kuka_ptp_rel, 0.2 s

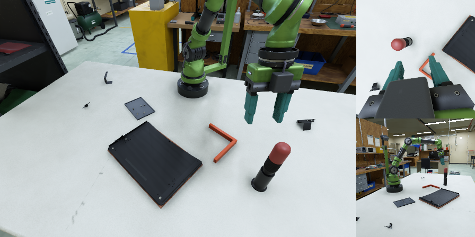R joints 1 27 -18 72 -16 82 -14, 506 -125 259, 22 -8 -97, -46 -89 -3, 58. Camera 678 -441 542, -65 33 -69, 47 88 -2

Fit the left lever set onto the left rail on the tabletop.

PTP_REL {A1 -0.05, A2 -7.15, A3 -1.83, A4 9.05, A5 -0.50, A6 -1.67, A7 3.26}
